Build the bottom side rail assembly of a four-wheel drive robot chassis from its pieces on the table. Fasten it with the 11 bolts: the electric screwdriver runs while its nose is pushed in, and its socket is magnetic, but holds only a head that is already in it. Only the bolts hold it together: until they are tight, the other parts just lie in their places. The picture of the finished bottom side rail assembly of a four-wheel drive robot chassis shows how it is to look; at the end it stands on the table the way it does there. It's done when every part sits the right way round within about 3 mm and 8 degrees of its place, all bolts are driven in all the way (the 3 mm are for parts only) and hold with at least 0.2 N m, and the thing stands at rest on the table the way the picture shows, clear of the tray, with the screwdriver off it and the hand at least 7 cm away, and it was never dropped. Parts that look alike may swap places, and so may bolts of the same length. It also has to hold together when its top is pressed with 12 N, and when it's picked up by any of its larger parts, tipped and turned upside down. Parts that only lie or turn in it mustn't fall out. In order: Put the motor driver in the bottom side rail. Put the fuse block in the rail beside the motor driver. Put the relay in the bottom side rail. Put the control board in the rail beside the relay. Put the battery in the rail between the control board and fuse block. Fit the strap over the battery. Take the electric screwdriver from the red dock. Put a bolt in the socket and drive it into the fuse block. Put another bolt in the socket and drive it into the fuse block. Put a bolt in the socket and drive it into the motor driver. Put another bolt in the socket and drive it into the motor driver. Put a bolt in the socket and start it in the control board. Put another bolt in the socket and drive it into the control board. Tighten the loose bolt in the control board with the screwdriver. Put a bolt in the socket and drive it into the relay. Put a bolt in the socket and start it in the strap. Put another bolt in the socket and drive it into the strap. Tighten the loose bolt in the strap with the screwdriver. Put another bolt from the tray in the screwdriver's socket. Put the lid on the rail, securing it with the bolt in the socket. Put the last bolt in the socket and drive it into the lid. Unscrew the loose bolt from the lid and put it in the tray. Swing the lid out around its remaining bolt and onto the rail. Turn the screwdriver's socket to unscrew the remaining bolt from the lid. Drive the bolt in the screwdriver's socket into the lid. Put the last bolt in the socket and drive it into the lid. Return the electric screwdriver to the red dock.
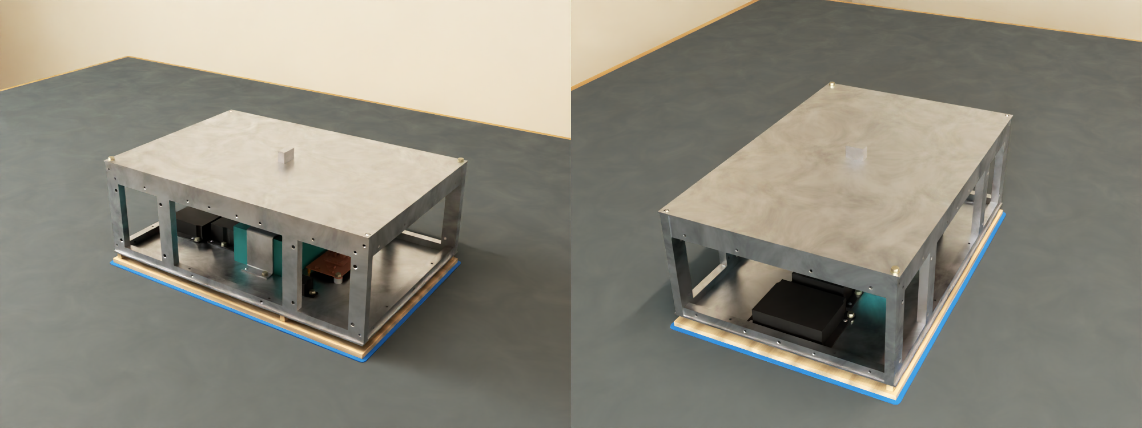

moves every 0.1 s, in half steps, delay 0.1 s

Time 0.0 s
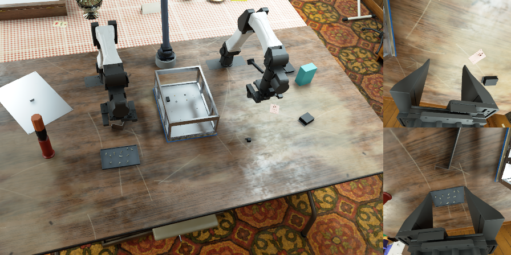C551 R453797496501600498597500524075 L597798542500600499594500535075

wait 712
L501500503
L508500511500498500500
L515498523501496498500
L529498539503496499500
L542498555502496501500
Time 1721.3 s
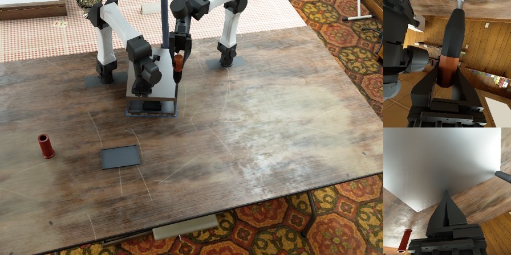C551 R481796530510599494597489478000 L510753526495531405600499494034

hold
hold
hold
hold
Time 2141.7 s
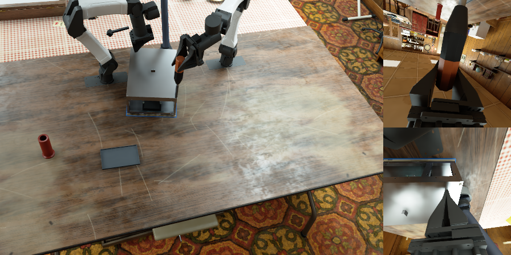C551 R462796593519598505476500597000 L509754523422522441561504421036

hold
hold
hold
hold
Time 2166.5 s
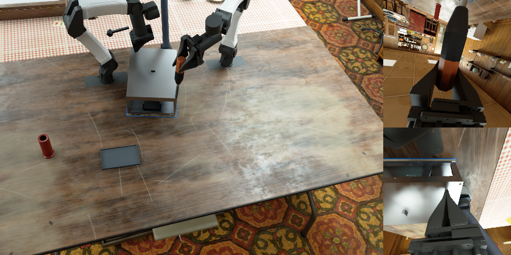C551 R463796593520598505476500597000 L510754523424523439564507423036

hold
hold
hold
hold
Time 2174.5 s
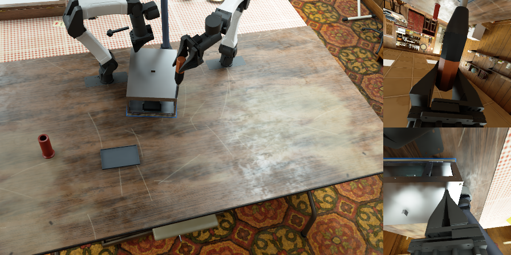C551 R463796593520598505476500597000 L510754523425524438565508424036

hold
hold
hold
hold
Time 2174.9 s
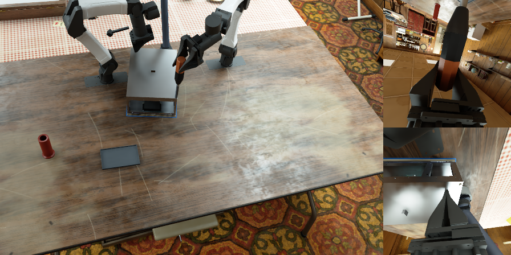C551 R463796593520598505476500597000 L510754523425524438565508424036

hold
hold
hold
hold
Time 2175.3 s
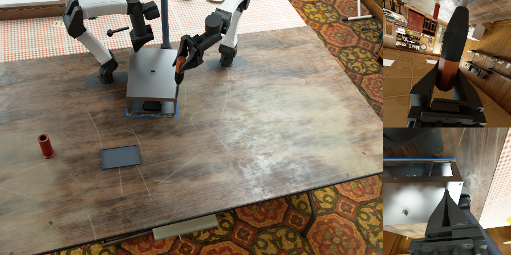C551 R463796593520598505476500597000 L510754523425524438565508424036

hold
hold
hold
hold
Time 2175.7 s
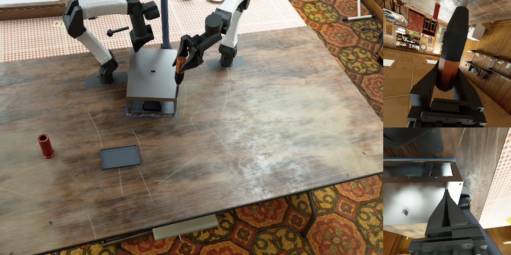C551 R463796593520598505476500597000 L510754523425524438565508424036

hold
hold
hold
hold
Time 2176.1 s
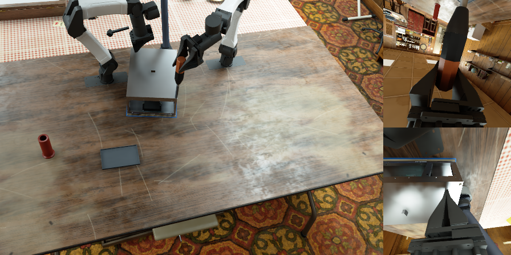C551 R463796593520598505476500597000 L510754523425524438565508424036

hold
hold
hold
hold
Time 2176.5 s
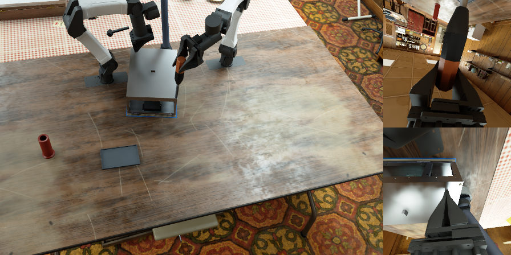C551 R463796593520598505476500597000 L510754523425524438565508424036

hold
hold
hold
hold
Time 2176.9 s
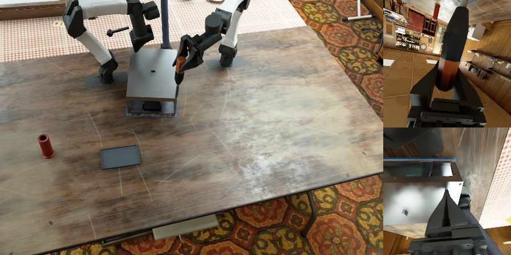C551 R463796593520598505476500597000 L510754523425524438565508424036

hold
hold
hold
hold
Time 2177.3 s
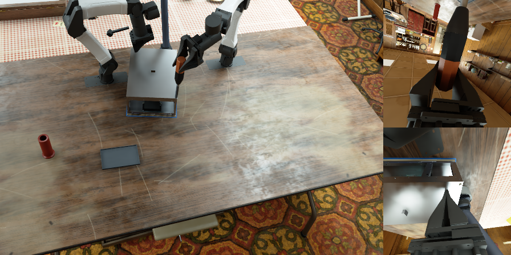C551 R463796593520598505476500597000 L510754523425524438565508424036

hold
hold
hold
hold
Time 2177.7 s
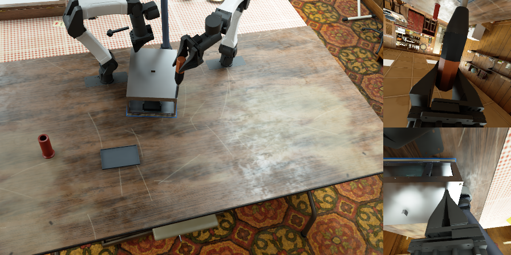C551 R463796593520598505476500597000 L510754523425524438565508424036

hold
hold
hold
hold
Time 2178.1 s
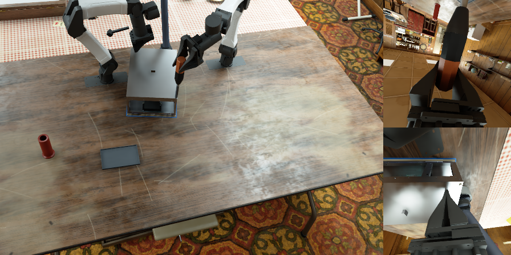C551 R463796593520598505476500597000 L510754523425524438565508424036

hold
hold
hold
hold
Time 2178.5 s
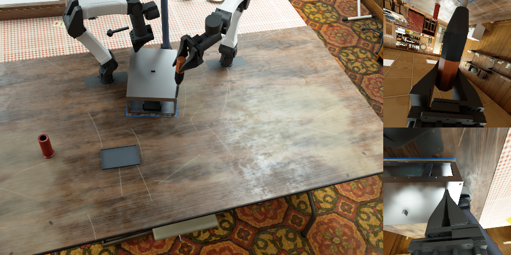C551 R463796593520598505476500597000 L510754523425524438565508424036

hold
hold
hold
hold
